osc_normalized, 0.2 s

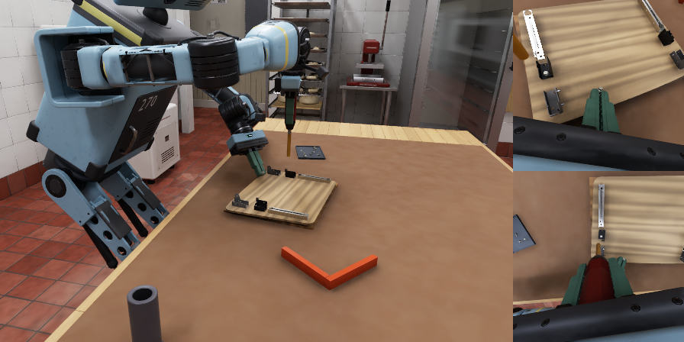R 524 -7 193, 0 6 -100, 7 -100 -6, 31. L 451 -51 39, 51 -43 -74, -65 -76 -1, 2. Base. Camera 662 -1072 426, -20 92 -35, 98 22 2

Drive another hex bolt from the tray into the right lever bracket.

[-0.060, -0.028, 0.080, 0.134, 0.002, 0.160, 1.00, -0.047, 0.069, 0.116, -0.010, -0.009, -0.028, 1.00, 0.000, 0.000, 0.000]
